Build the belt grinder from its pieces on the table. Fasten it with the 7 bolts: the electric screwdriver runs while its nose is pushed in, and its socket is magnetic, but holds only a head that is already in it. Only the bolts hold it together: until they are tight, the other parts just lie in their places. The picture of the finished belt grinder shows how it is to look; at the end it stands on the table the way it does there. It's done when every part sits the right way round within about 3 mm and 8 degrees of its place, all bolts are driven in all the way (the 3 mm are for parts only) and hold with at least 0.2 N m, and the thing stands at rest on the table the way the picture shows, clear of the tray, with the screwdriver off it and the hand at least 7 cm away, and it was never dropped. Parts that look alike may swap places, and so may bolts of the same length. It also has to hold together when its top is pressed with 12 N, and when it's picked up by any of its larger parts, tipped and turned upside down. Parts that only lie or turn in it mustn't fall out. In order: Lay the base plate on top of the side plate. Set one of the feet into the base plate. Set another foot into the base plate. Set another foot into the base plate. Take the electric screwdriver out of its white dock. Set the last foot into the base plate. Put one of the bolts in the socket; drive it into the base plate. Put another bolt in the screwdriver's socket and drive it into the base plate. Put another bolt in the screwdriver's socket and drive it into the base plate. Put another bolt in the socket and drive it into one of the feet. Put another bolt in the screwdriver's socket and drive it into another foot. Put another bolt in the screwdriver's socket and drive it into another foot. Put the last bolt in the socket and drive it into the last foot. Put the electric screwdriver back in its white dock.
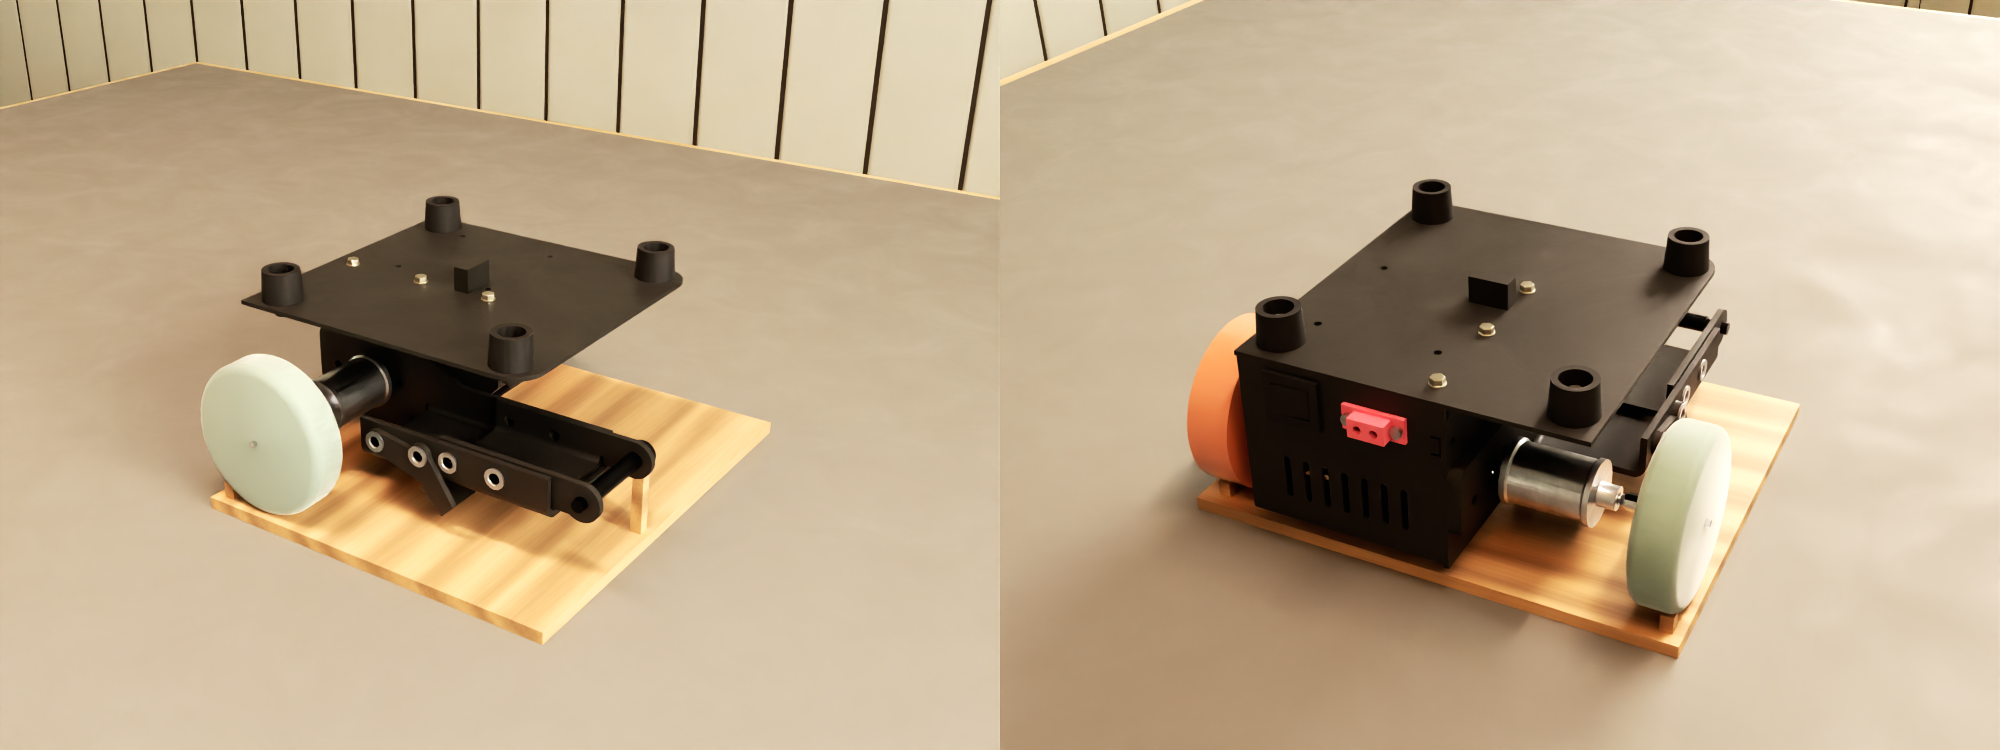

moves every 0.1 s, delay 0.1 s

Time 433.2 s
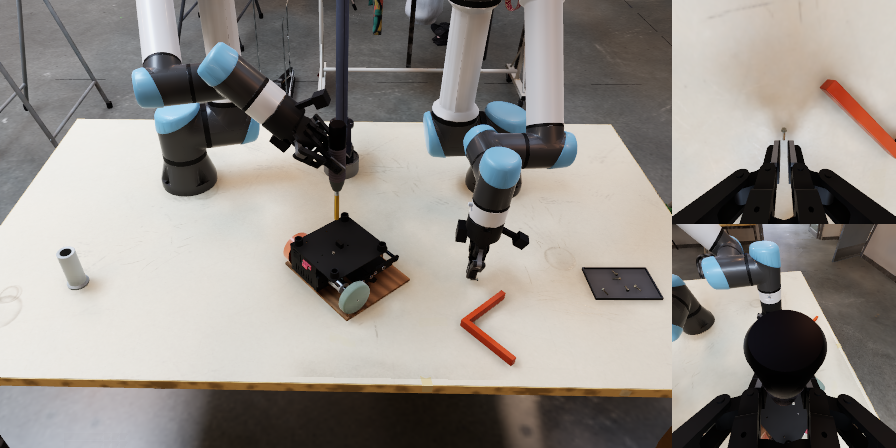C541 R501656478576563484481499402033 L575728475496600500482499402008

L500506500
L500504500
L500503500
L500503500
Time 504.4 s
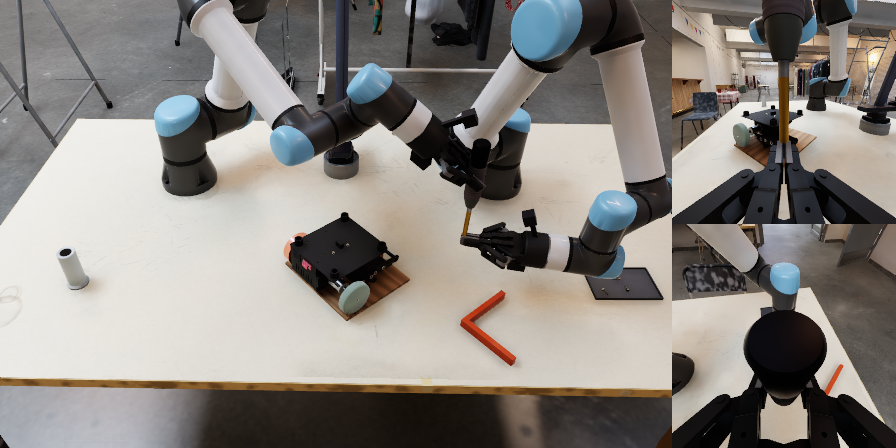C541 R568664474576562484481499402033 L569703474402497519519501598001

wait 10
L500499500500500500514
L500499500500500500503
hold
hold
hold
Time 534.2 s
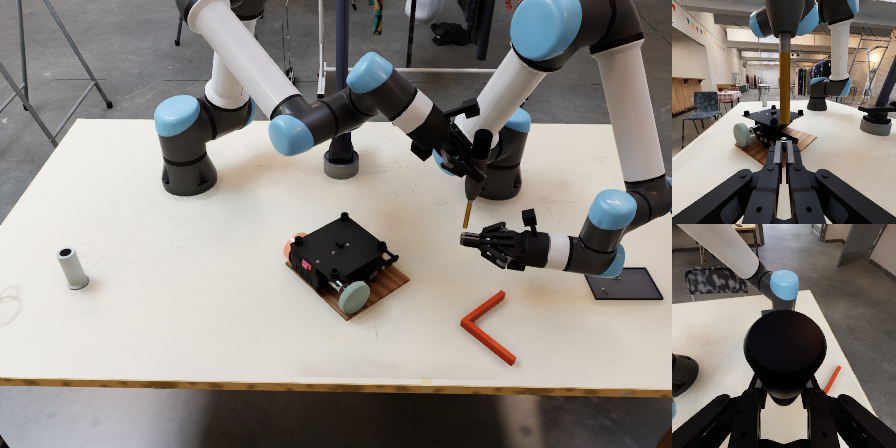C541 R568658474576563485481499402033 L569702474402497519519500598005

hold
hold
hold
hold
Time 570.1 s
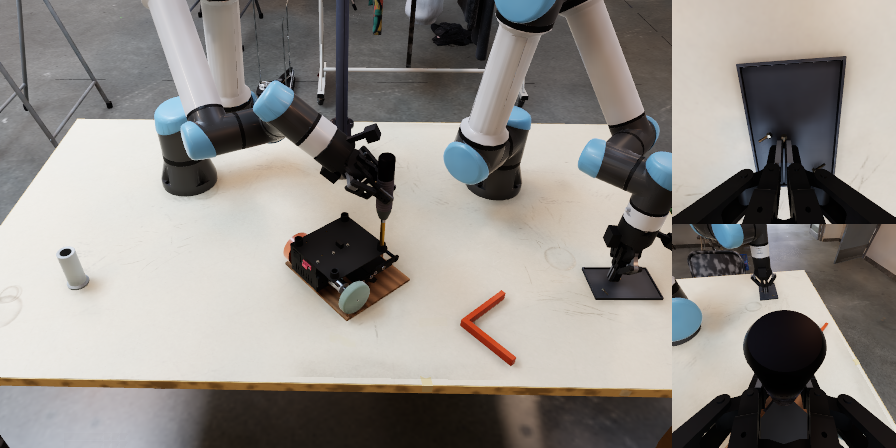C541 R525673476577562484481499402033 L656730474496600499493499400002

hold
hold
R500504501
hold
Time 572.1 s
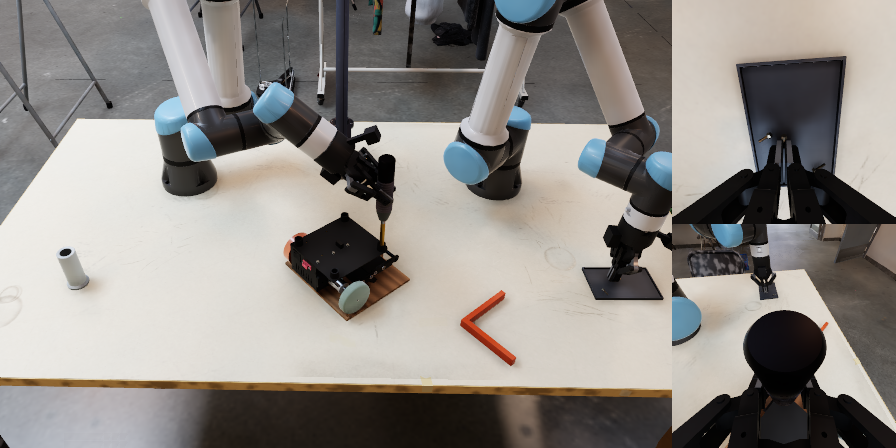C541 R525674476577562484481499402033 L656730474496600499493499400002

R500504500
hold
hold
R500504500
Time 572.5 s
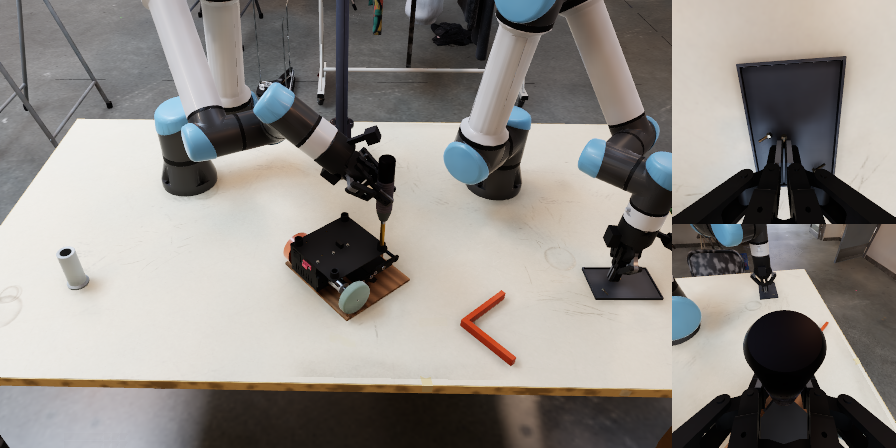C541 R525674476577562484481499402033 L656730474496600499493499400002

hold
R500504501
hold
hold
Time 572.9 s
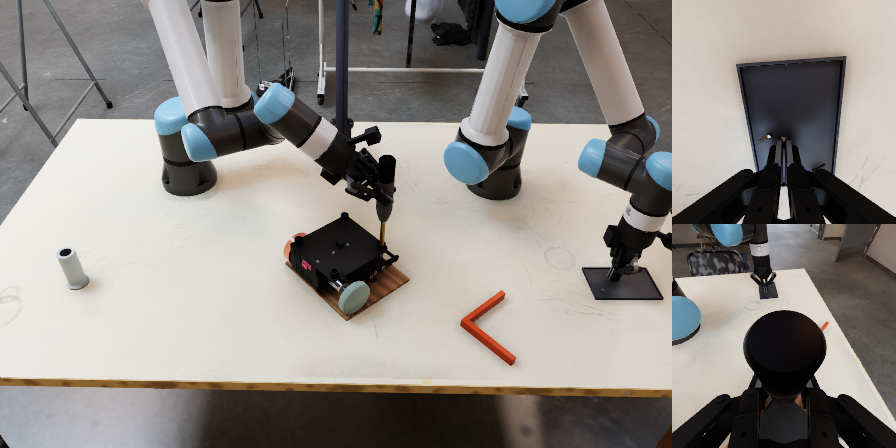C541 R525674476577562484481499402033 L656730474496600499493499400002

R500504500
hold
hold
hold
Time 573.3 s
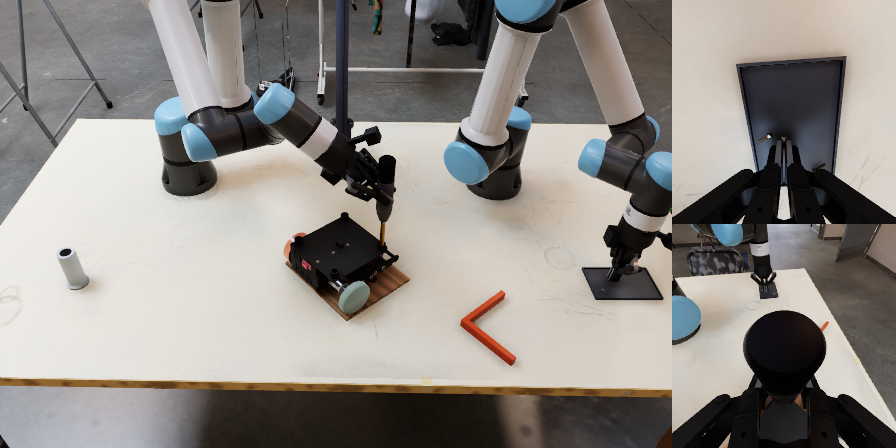C541 R525674476577562484481499402033 L656730474496600499493499400002

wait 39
L500499500
R500501501 L500495500
R500498501 L499491500
R500494501 L498485500501497501500
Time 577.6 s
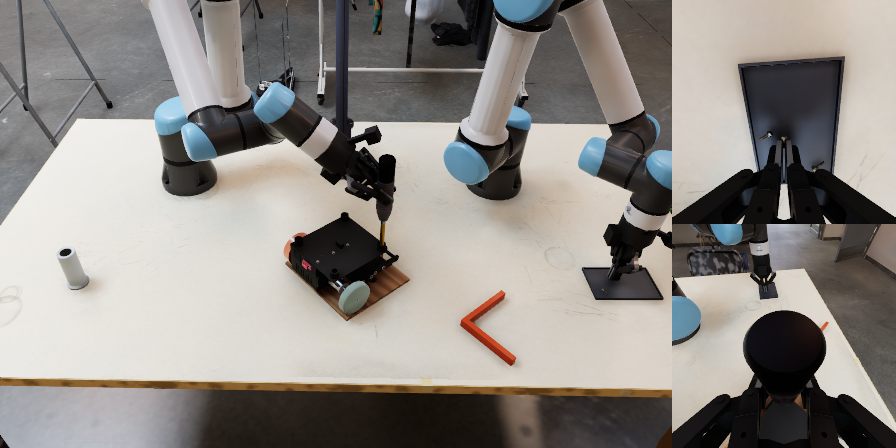C541 R525673476577562484481499402033 L656729474496600499493499400002

R502490500 L494483500502493503500
R510484500 L488485499503487507500
R519482499 L482489499504481510500
R529484499 L478492500506476512500
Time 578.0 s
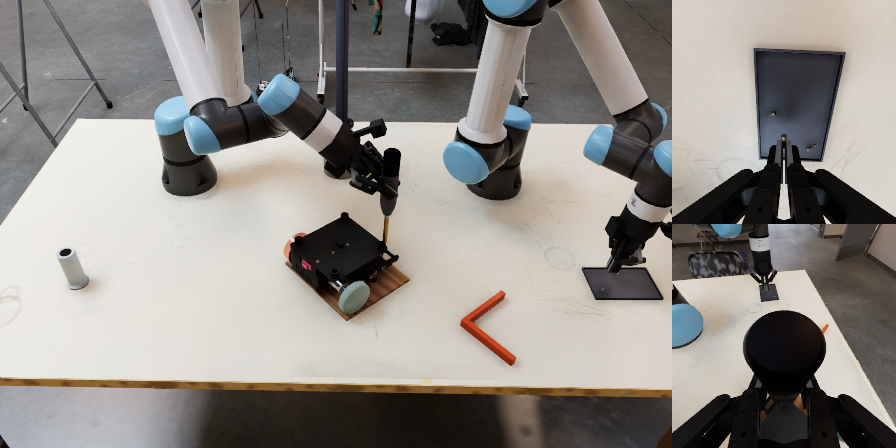C541 R528669476576563485481500402033 L652723474489599501507502400002

R537485499 L476494500508474513500
R541486498 L476496499509474514500
R541485498 L476496499510474514500
R542484498 L475495499512474513500
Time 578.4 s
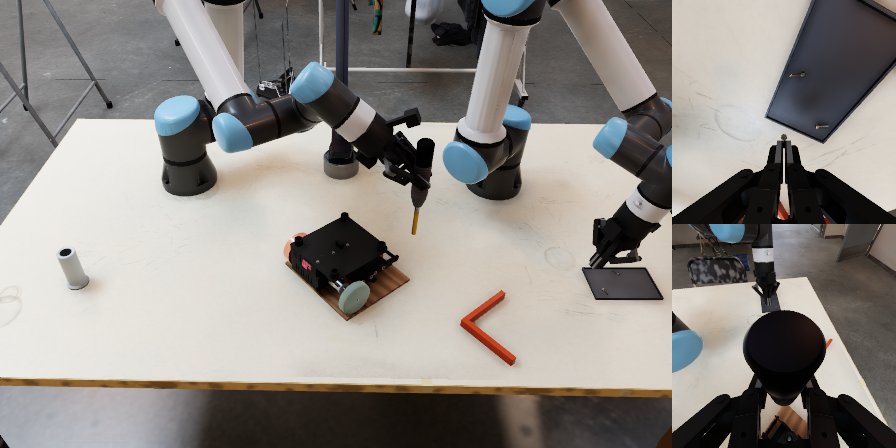C541 R545663475576563485481500402033 L642720474470595505543518411002

R542484499 L475494499514475513500
R539486499 L476494499515476513500
R536488499 L475495499516476513500
R525493499 L476495499517477512500
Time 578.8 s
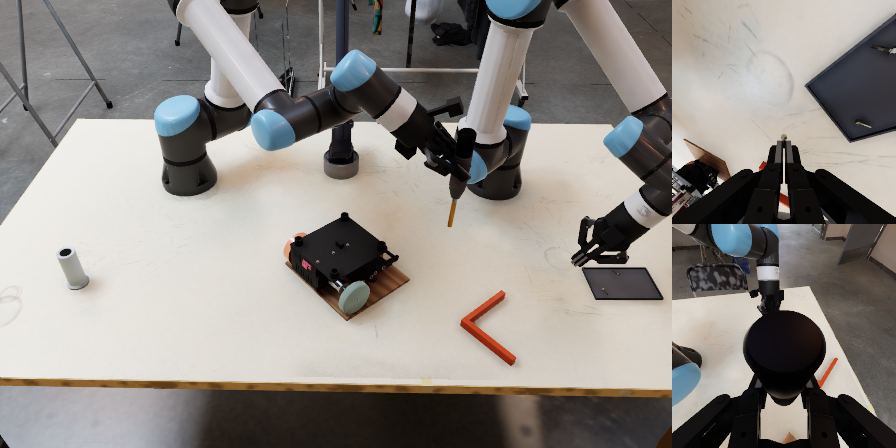C541 R562658474576564485481500402033 L631717474451586509566544439002

R515497499 L475495500518478511500
R506500499 L476495499519479511500
R502502500 L476495499521480512500
R500503500 L476495499522481511500
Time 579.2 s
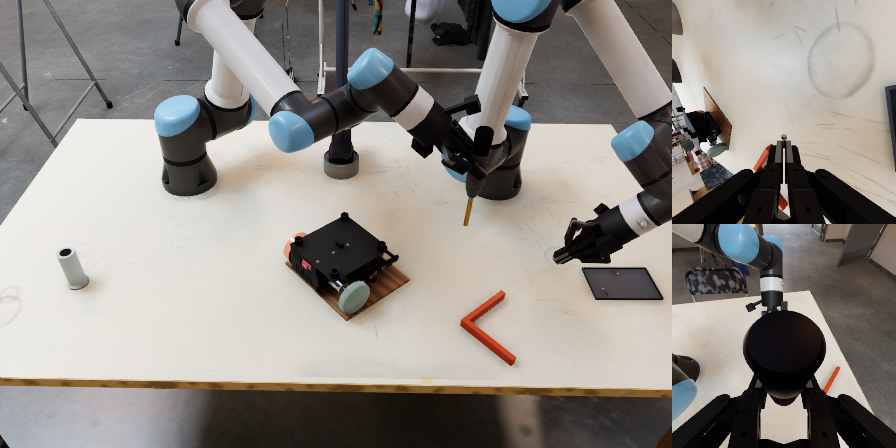C541 R568657474576563485481499402033 L620715473434574512571567478002

R499503500 L476494499523481511500
R499502500 L476494499523483511500
R500501500 L476495499524484510500
L476495500525485510500
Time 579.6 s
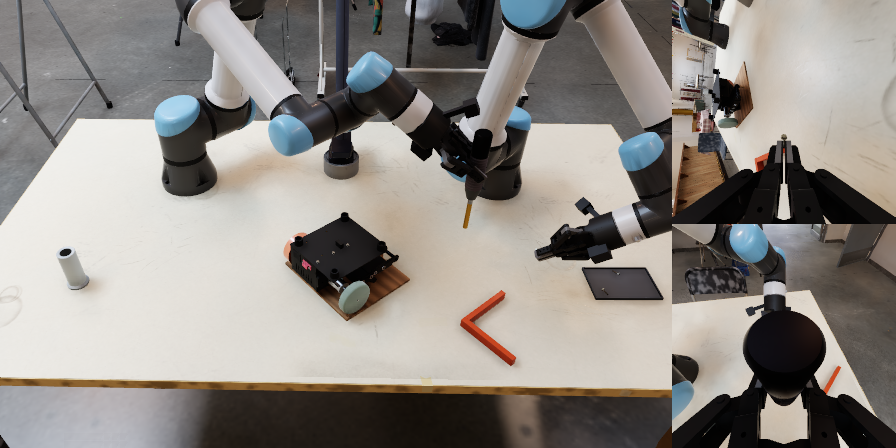C541 R568658474576563484480500402033 L610713473420558516560577521002

L477494499526486510500
L477494499526488510500
L476494499527489510500
L476495499528490510500
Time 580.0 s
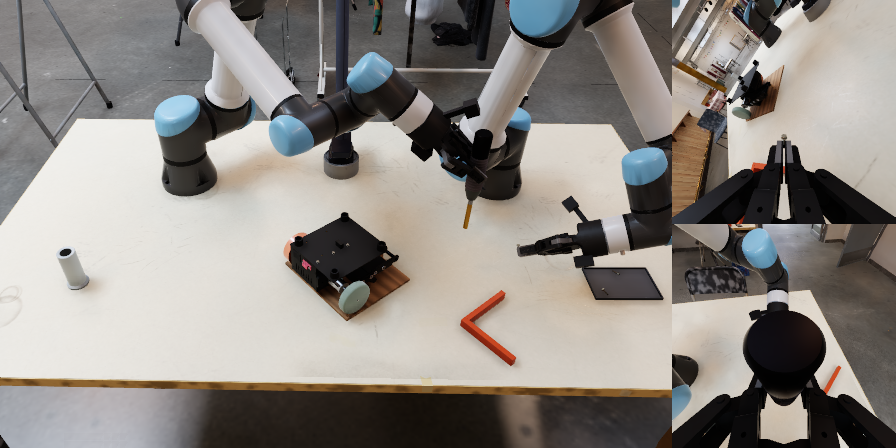C541 R568659474576563484480499402033 L599710473410539518542568561002

L477495499528491510500
L477494499528493509500
L477494498529495509500
L477494499529496509500
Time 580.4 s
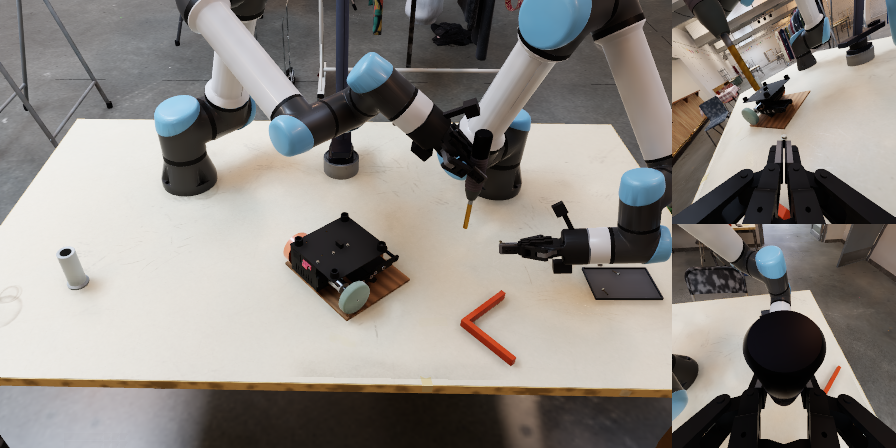C541 R568659474576563484480499402033 L589707472404519519525539588002

L476495500528497509500
L476495500522498507500
L476494501517499506500
L476494503509500503500
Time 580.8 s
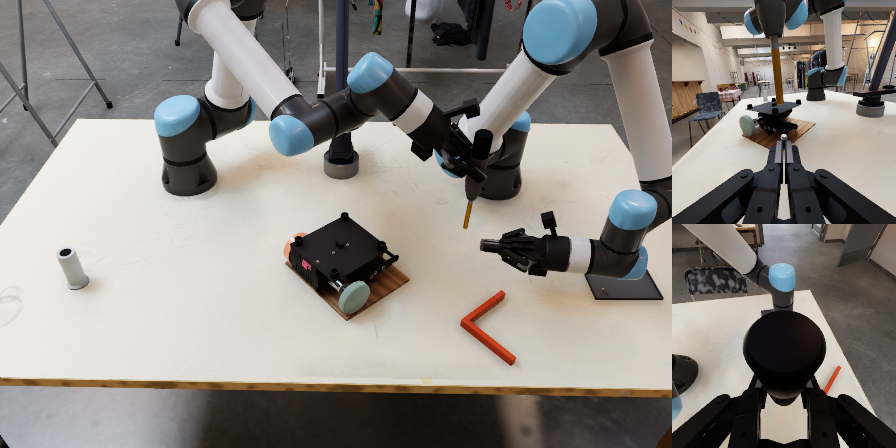C541 R568659474576563484480499402033 L578705472402501519519506598002

L478495504504500501500
L483496504
L489497503
hold
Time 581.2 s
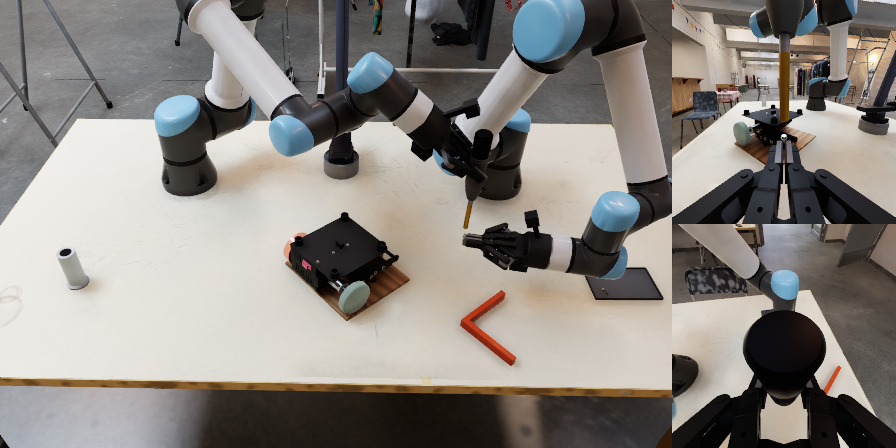C541 R568659474576563485481499402033 L569703474402497519519500598002

hold
L500500500
L500500500500500500509
hold
L500500500
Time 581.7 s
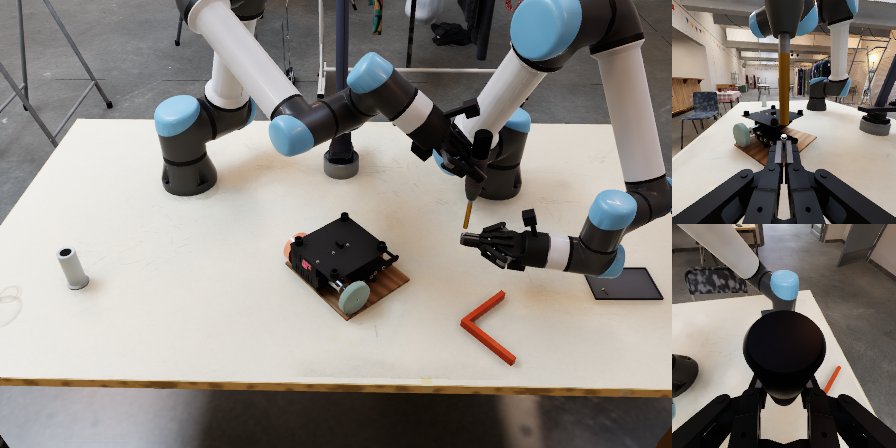C541 R568659474576563485481499402033 L569702474402497519519500598003

hold
hold
hold
hold
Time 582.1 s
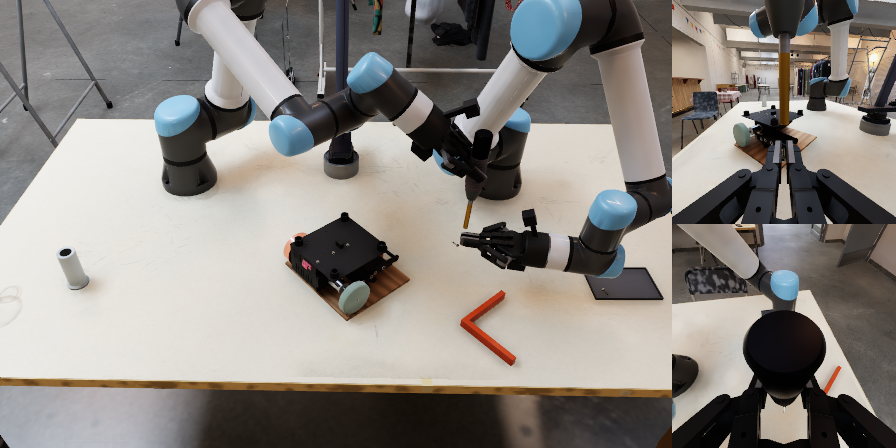C541 R568659474576563485481499402033 L569702474402497519519500598005

hold
hold
hold
hold
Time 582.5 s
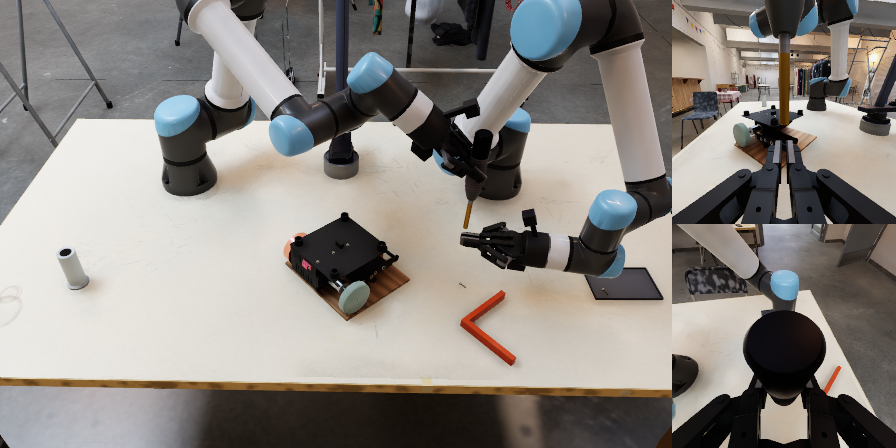C541 R568659474576563485481499402033 L569702474402497519519500598005

hold
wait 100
L500500500499500500504
R498496500 L500501500497500498500
R495493500 L500503499495500494500
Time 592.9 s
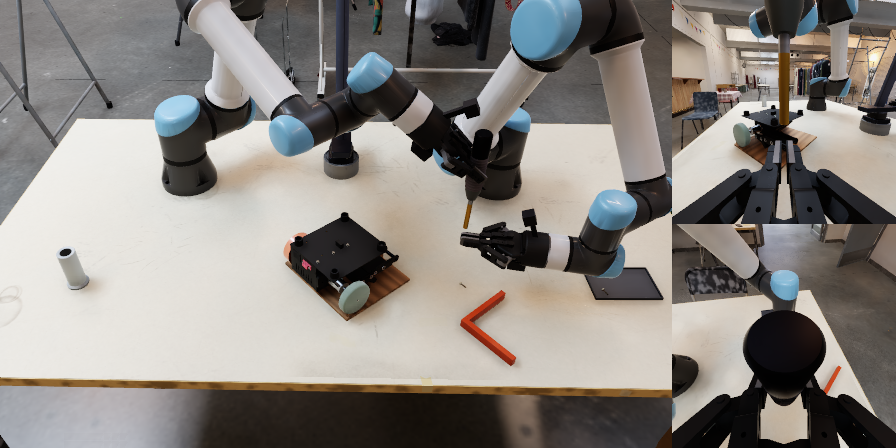C541 R568659474576563485481499402033 L569702474402498519519501598009

R486491501 L500505498492500489500
R476492502 L500507498489500485500
R466496503 L500508497487501482500
R459500503 L500508497486502480500
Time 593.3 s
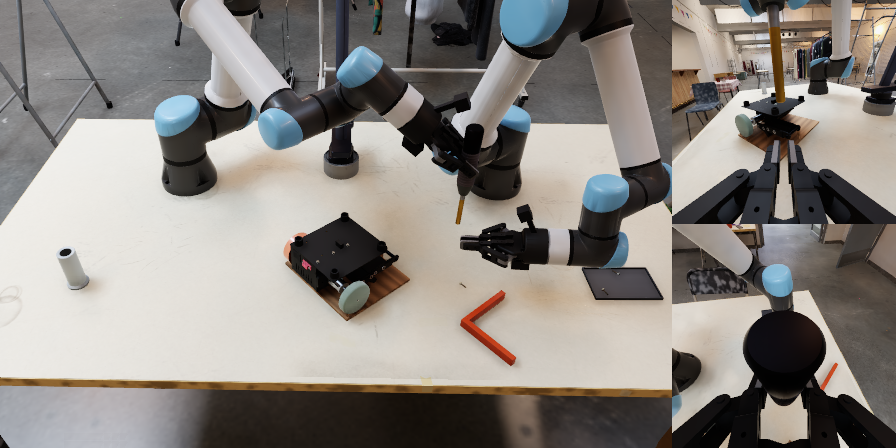C541 R562655474577562484480499402033 L569705473403514519520510598008

R456501504 L501508497486503479500
R456502503 L501508497487503480500
R455502502 L501508497486504480500
R455501502 L501508497486505479500
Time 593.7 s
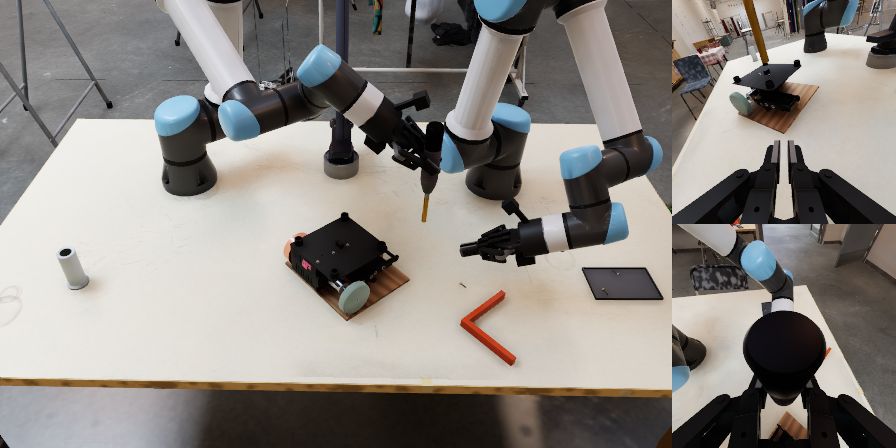C541 R544656476577562484480499402033 L569708472412544517529522593008

R456501502 L501508497487505479500
R457501502 L501509498488506479500
R456501502 L502509498488507479500
R457501502 L502508498489507479500
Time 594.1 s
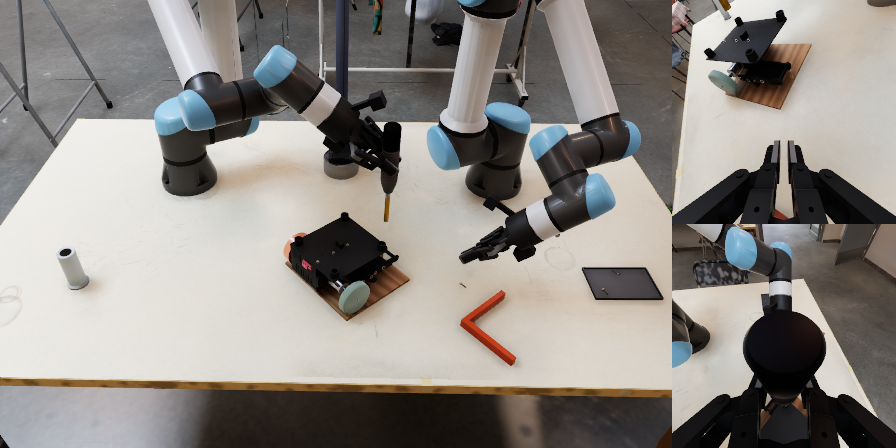C541 R524656477577562484480499402033 L570712470431571513544528585008

R458501502 L502508497490508479500
R460501502 L501509497490508479500
R470500502 L501509497491509479500
R481500501 L502507497492509479500
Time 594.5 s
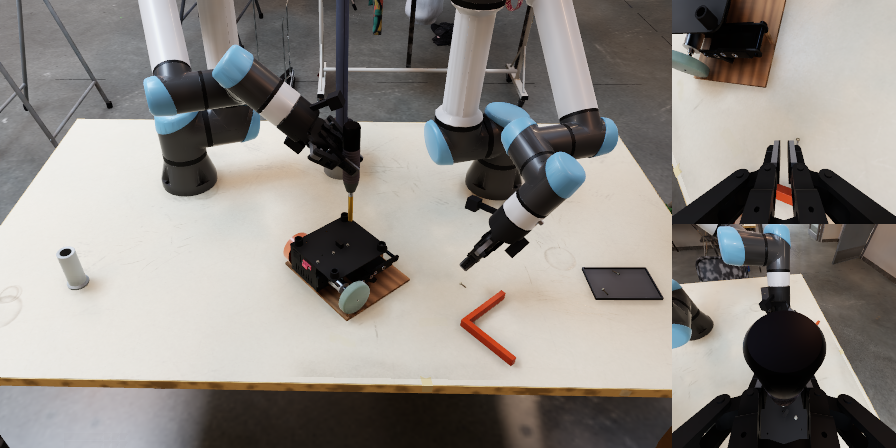C541 R506657478577562484480499402033 L570716469457590507562524575008

R491500500 L502507497492509479500
L502507497493509479500
L502509498495509481500
L501510499496507485500
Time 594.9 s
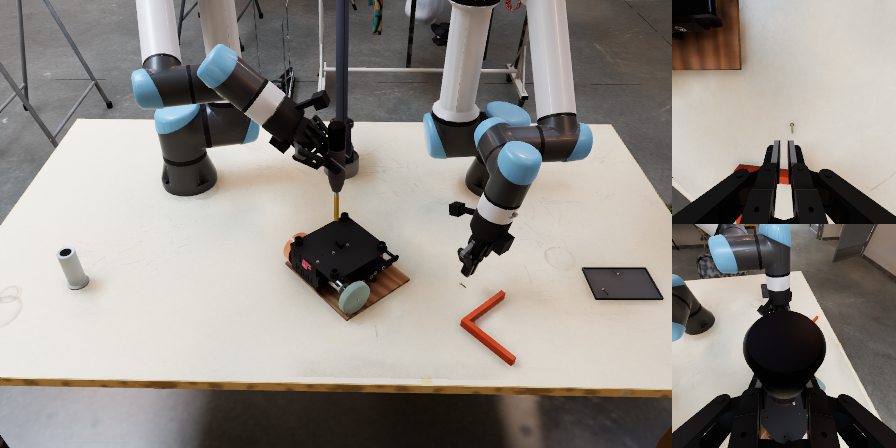C541 R501657478576563485481500402033 L571719467486599500577511563008

L500511499498504491500
L500512499499502495500
L501510500
L500507501
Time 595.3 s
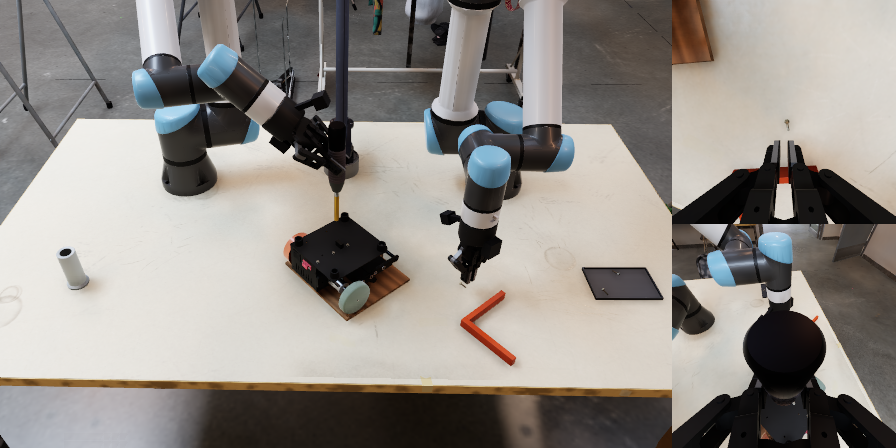C541 R501657478576563485481500402033 L571724467502600497582501557008

L500504500
hold
hold
hold
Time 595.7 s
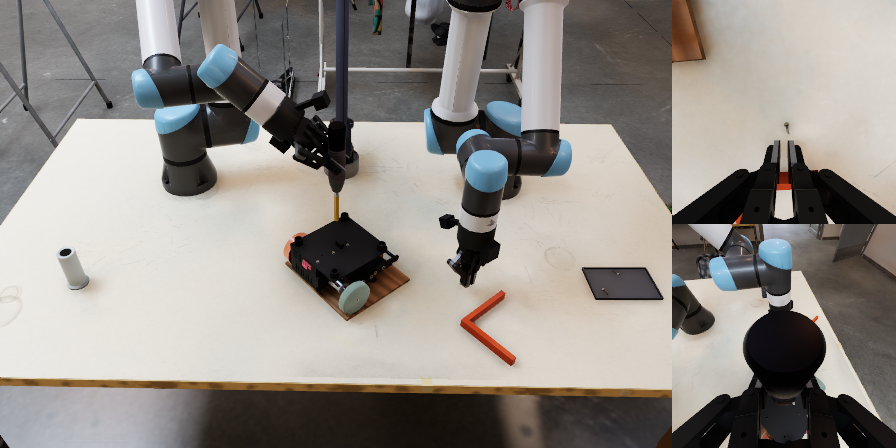C541 R501657478576563485481500402033 L572726467502600497582500557008

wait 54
L500501501500498500500
L501502502500496500500
L501503503500494500500
L501504503500492500500
L500505502500492500500
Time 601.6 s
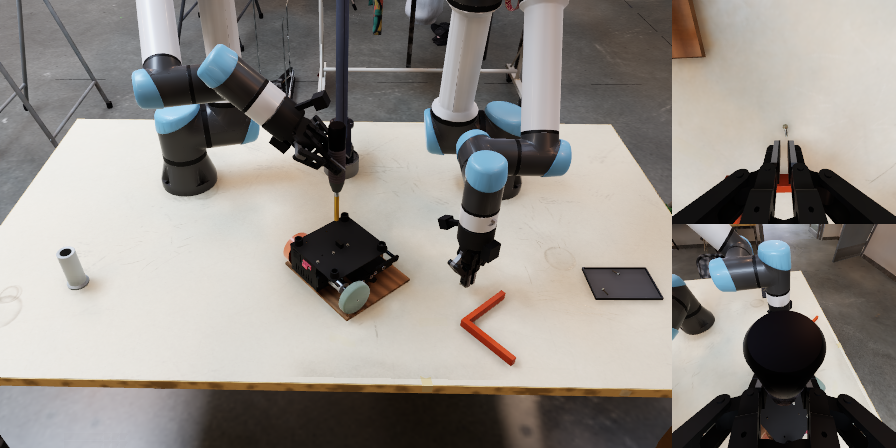C541 R501657478576563485481500402033 L572727468502600497579500561008

L500505502500493500500
L500505502500496500500
L501506501
L501505500
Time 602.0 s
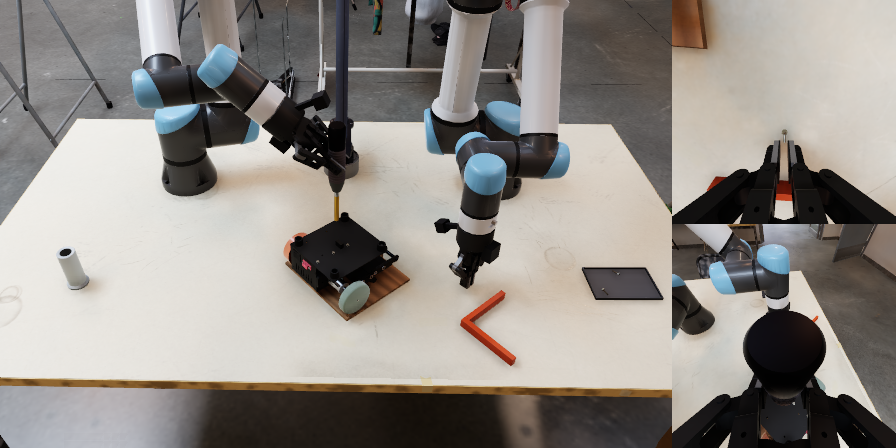C541 R501657478576563485481500402033 L572729469502600497572500569008

L500504500
L500504500
L500503500
L500502500
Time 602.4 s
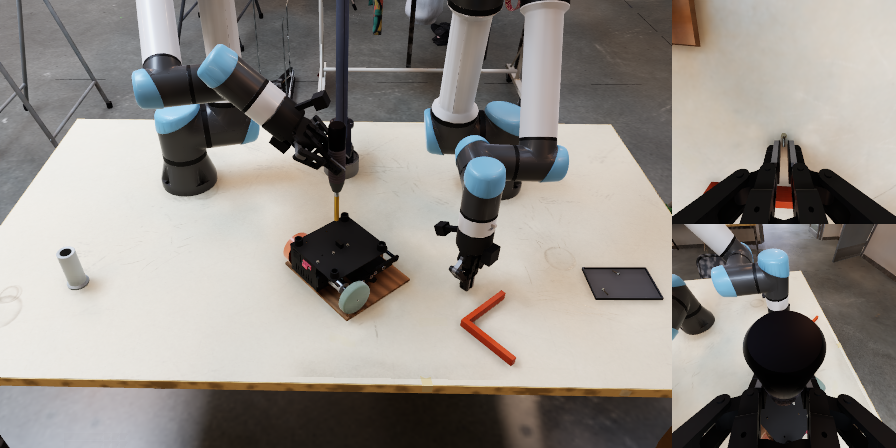C541 R501657478576563485481500402033 L572731469502600497572500569008

L500502500
L500500500
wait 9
L500500500500500500492
hold
hold
hold
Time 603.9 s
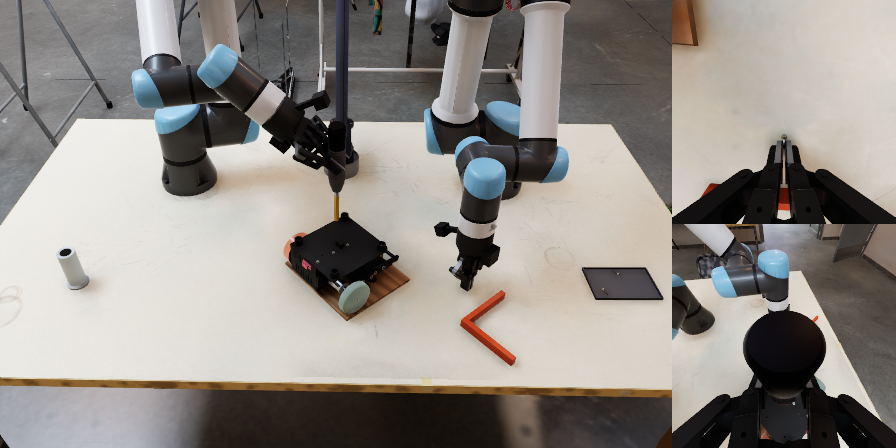C541 R501657478576563485481500402033 L572731469502600497572500569002

hold
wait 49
R503499500 L500498500
R509499499 L500493500
R519499499 L500488500500499501500
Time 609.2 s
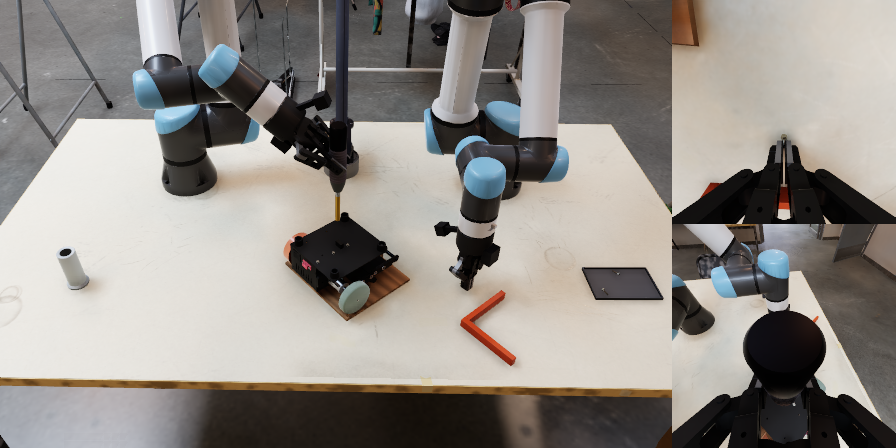C541 R502657478576563485481500402033 L572730469502600497572500569002

R529498499 L500483501501498504500
R536499499 L501481501502497508500
R540498498 L502484501504495513500
R542498498 L503487501505493518500
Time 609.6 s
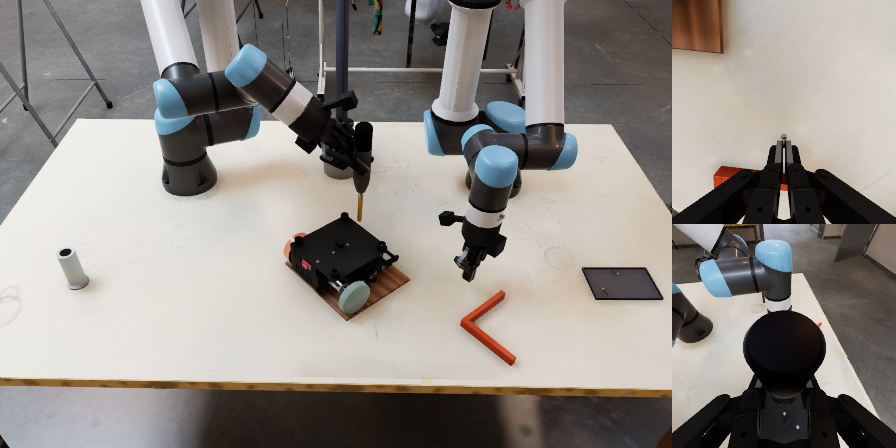C541 R516657477576563485481500402033 L572723469494600498570505572002

R541498497 L503489501506492521500
R541498497 L503490501507491521500
R542499497 L503491502509491521500
R542498497 L503490502509492522500
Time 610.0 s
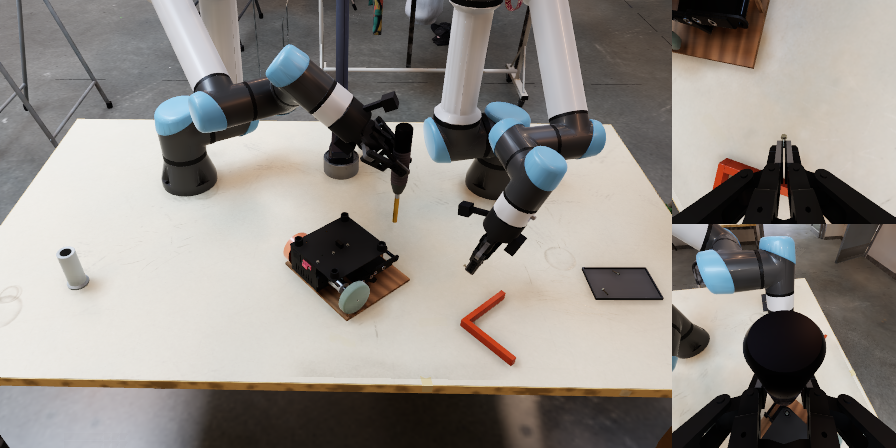C541 R534656476576563485481500402033 L574718470465594505557517581002

R542498498 L503490501509493522500
R543498498 L503489501510493521500
R542498498 L504489501511493521500
R540498498 L504490502512493521500
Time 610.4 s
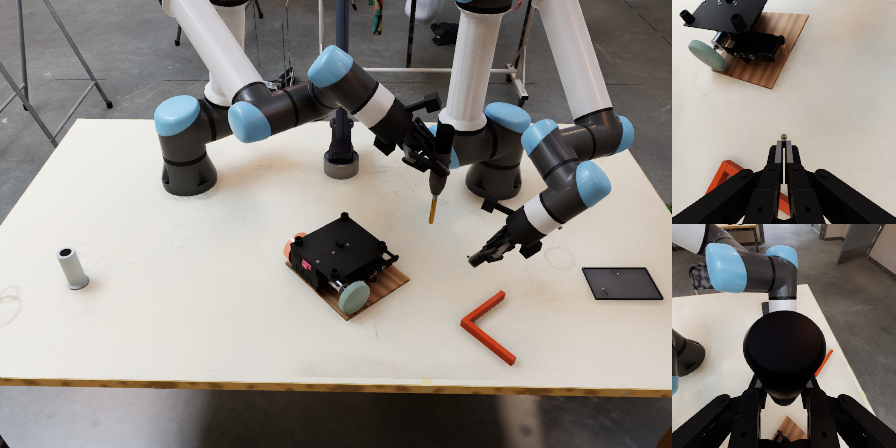C541 R553656475576563485481500402033 L575714470437577511541521589002

R536498498 L504490502512494521500
R527499499 L504489501512495521500
R517501499 L504489501513496522500
R508501499 L504489501513497521500
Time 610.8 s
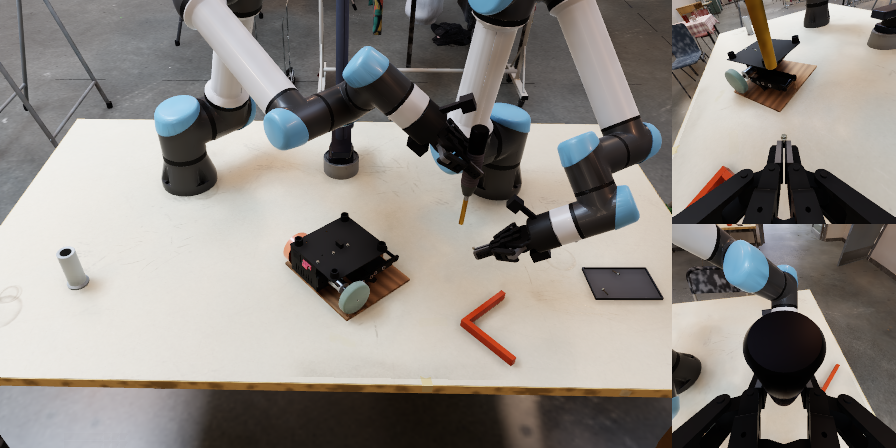C541 R567656474576563485481500402033 L577709471416552515527515595002

R503502500 L505489501513497521500
R500502500 L502490502512498519500
R499503500 L497491503511499516500
R499502500 L490494503508500512500
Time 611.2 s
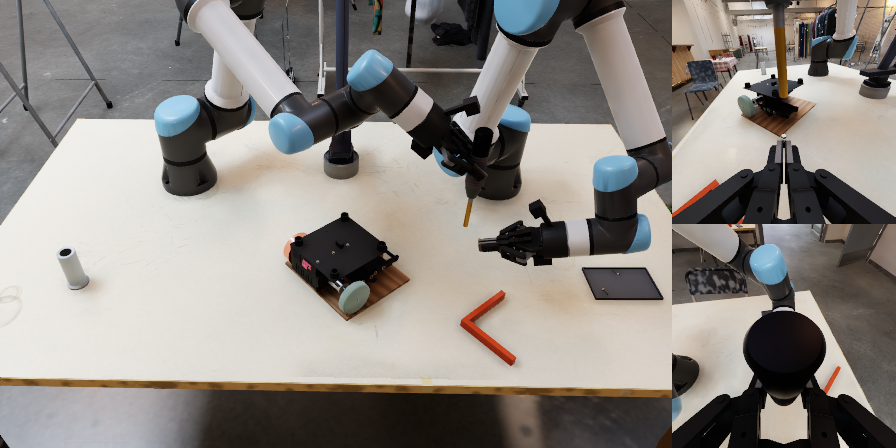C541 R568658474576563484480499402033 L578704472405524518519505598002

R500501500 L482497504504500507500
L480499505502500503500
R500500500 L485499504
L492499502
